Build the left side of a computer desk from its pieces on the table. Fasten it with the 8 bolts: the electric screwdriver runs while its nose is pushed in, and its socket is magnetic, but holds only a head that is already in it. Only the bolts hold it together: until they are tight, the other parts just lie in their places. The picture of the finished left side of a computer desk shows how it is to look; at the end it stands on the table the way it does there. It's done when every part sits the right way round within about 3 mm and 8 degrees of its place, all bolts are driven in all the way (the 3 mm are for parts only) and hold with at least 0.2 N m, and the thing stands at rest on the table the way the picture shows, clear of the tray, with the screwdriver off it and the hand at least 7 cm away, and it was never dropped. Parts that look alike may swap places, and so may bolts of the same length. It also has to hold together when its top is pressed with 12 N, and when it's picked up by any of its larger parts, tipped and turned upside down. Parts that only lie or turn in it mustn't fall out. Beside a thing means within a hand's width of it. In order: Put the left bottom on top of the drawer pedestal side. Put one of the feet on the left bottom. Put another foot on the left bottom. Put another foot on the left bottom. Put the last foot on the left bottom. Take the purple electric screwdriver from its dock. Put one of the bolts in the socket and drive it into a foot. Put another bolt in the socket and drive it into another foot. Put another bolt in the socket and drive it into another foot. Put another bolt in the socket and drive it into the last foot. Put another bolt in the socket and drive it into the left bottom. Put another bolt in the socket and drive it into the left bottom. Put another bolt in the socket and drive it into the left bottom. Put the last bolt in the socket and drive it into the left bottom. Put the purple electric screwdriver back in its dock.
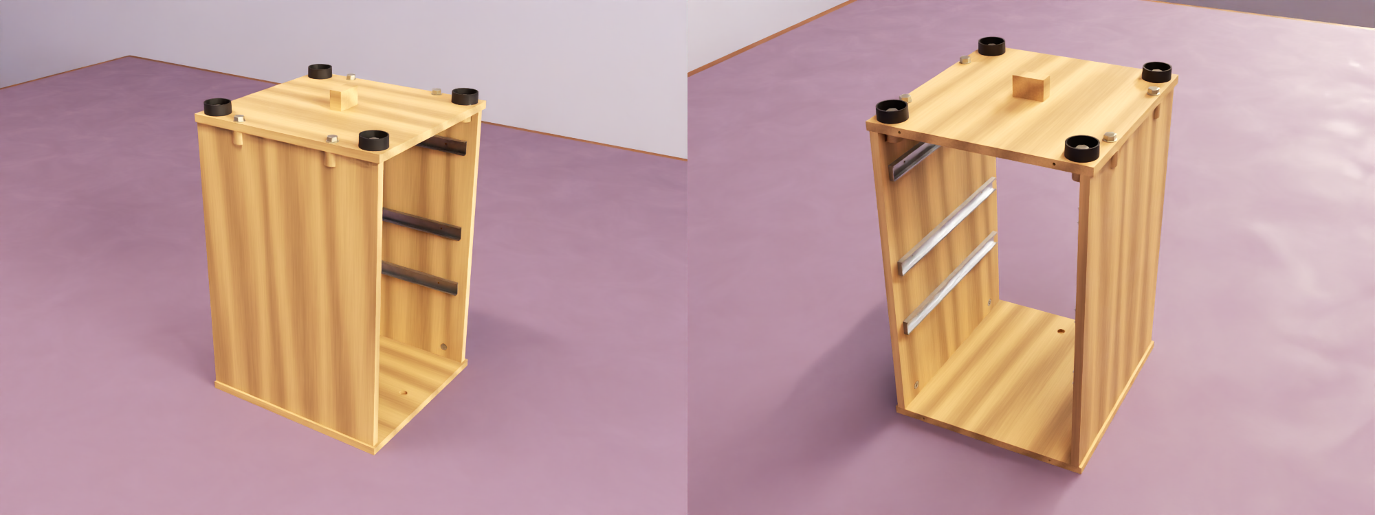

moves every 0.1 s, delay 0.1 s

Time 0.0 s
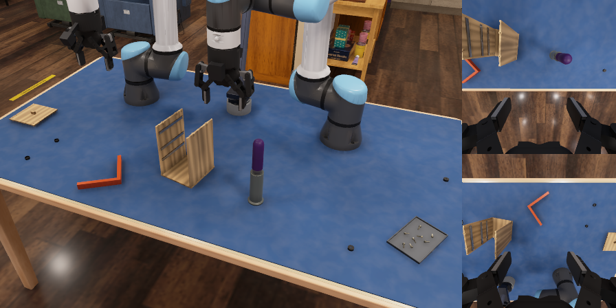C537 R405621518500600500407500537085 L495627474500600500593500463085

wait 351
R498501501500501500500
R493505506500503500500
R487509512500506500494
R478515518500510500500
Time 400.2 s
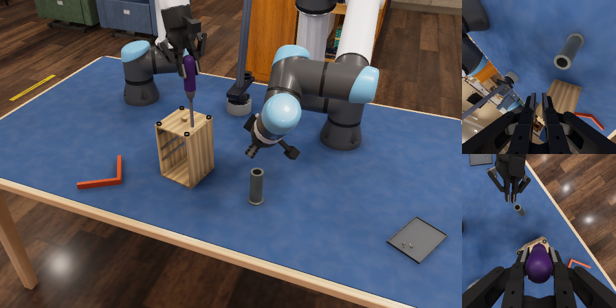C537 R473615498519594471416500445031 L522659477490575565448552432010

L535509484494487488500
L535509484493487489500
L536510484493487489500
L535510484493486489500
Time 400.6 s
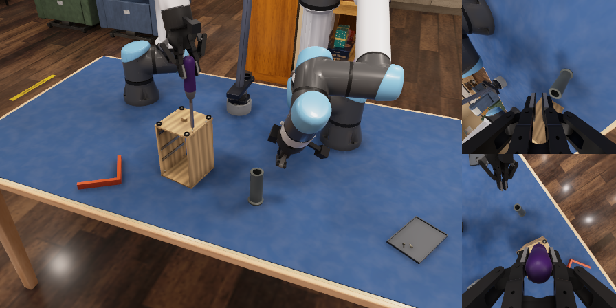C537 R473615498519594471416500445031 L537663470491582556472552419010

L535511484493486489500
L535511484493486490503
L535512484493485490500
L534512485493485491497
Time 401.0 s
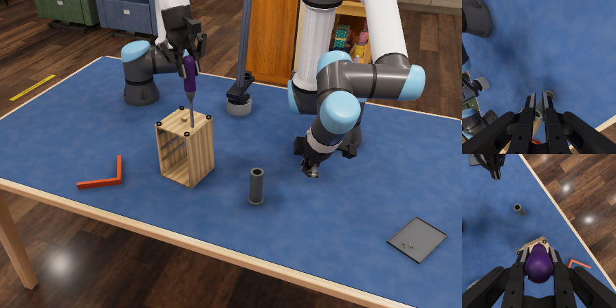C537 R473615498519594471416500445031 L553668462492588547499547412013

L535512485493485491500
L535513485492485492500
L534514484492485492500
L534515484493484492500
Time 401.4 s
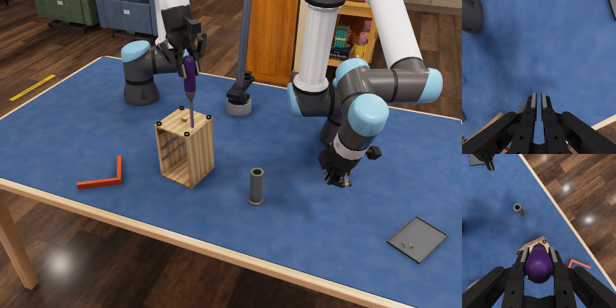C537 R473615498519594471416500445031 L569674456494593535526536410006

L534514484493484493500
L534514484492484494500
L534514484492484494504
L534514484492484494503
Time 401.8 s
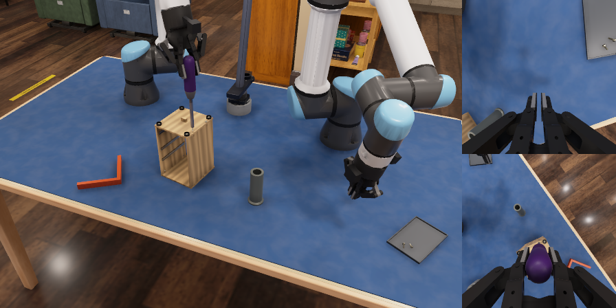C537 R473615498519594471416500445031 L584680448495597525551524417007

L534514484492484495495
L534515484492483496500
L534515485492483496500
L534516485492484496495
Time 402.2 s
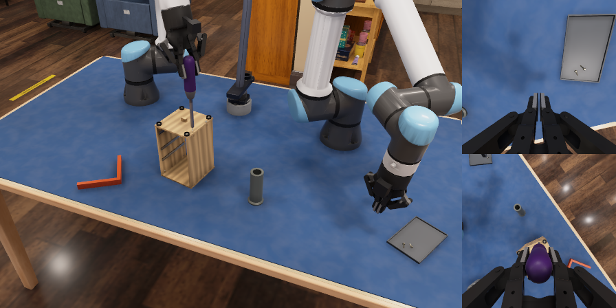C537 R473615498519594471416500445031 L599686442497599513572511431003

L534518484492483497500
L528522487493486498500
L520527490494490498500
L512526494496494499500
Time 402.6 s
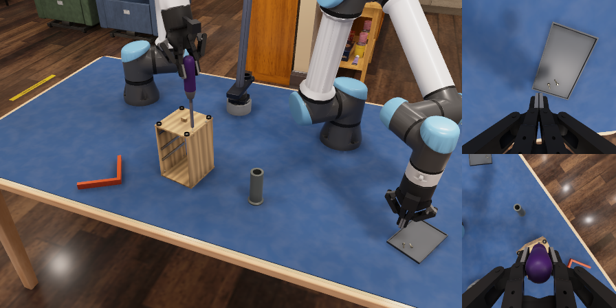C537 R473615498519594471416500445031 L612693436499600504585503447000

L505519497
L501512499499499499500
R500499500 L500508500
L500504499
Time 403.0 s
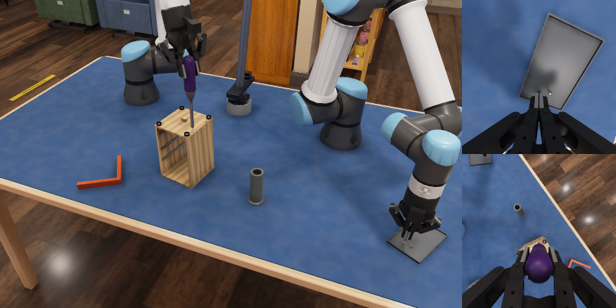C537 R473615498519594471416500445031 L615702434500600500588500452000

L499502499
L499502500
L500501500
hold
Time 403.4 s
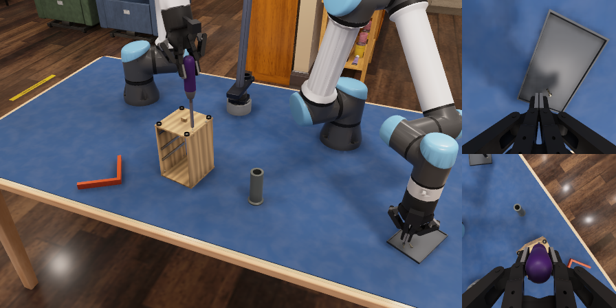C537 R473615498519594471416500445031 L615703434500600500588500452000

hold
hold
hold
hold
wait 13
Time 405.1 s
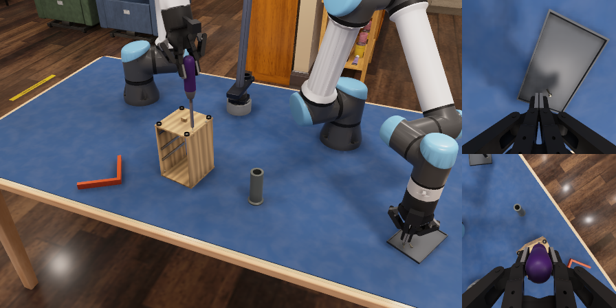C537 R473615498519594471416500445031 L615703434500600500588500452000

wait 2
R500500500
R500501500
R501501500
R501501500
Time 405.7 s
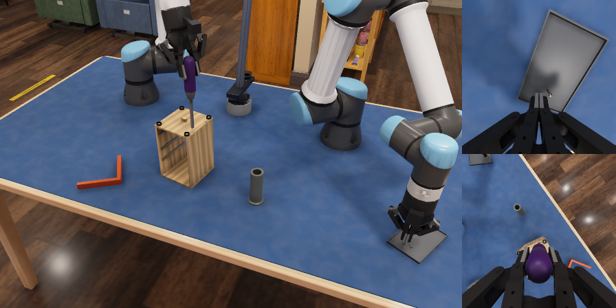C537 R473616498519594471416500445031 L615703434500600500588500452000

R500502500
R499502500
R500501500
R500500500
